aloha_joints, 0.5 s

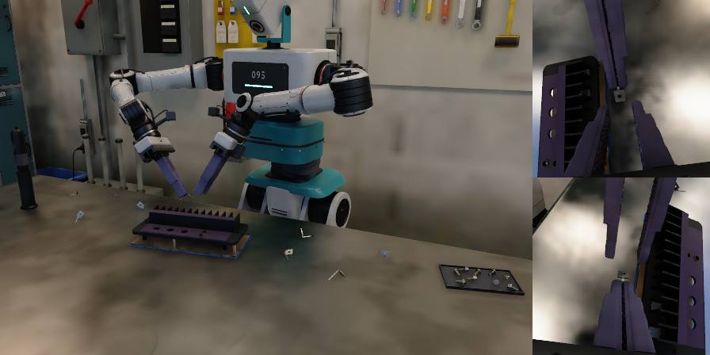R joints 83 49 -96 107 -71 52 -70, 423 -59 89, -5 61 -79, 89 38 24, 1. L joints 91 30 -102 129 -125 64 39, 398 -10 100, 38 -36 -85, -89 -39 -23, 28. Torso joints 307. Base. Camera 1260 807 495, -78 -55 -29, -57 82 0
[1.596, 0.526, -1.787, 2.250, -2.187, 1.112, 0.672, 0.22, 1.452, 0.848, -1.670, 1.869, -1.233, 0.912, -1.215, 0.01, 0.307, 0.000, 0.000, 0.000]

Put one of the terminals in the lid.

[1.555, 0.495, -1.804, 2.204, -2.234, 1.101, 0.682, 0.16, 1.452, 0.848, -1.670, 1.869, -1.233, 0.912, -1.215, 0.00, 0.307, 0.000, 0.000, 0.000]
